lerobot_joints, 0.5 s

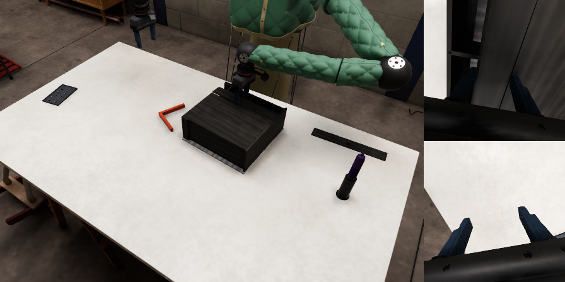R joints 116 69 -122 132 -88 78 -25, 562 -332 1042, 0 1 -100, 100 -9 0, 76. L joints 70 51 -90 134 65 -86 -12, 535 143 899, 8 -3 -100, 99 -10 9, 54. Torso joints 720. Base. Camera 1524 628 1758, -59 -38 -71, -54 84 0
{"right_j1.pos": 116.5, "right_j2.pos": 69.4, "right_j3.pos": -122.0, "right_j4.pos": 132.2, "right_j5.pos": -88.2, "right_j6.pos": 78.3, "right_j7.pos": -24.8, "right_grip.pos": 69, "left_j1.pos": 70.0, "left_j2.pos": 51.2, "left_j3.pos": -90.0, "left_j4.pos": 134.0, "left_j5.pos": 65.2, "left_j6.pos": -85.5, "left_j7.pos": -12.0, "left_grip.pos": 49, "t1.pos": 720.2, "forward.pos": 0.0, "left.pos": 0.0, "turn_left.pos": 0.0}

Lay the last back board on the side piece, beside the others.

{"right_j1.pos": 116.5, "right_j2.pos": 69.4, "right_j3.pos": -122.0, "right_j4.pos": 132.2, "right_j5.pos": -88.2, "right_j6.pos": 78.3, "right_j7.pos": -24.8, "right_grip.pos": 69, "left_j1.pos": 70.0, "left_j2.pos": 51.2, "left_j3.pos": -89.8, "left_j4.pos": 133.6, "left_j5.pos": 65.3, "left_j6.pos": -85.1, "left_j7.pos": -12.4, "left_grip.pos": 48, "t1.pos": 720.2, "forward.pos": 0.0, "left.pos": 0.0, "turn_left.pos": 0.0}
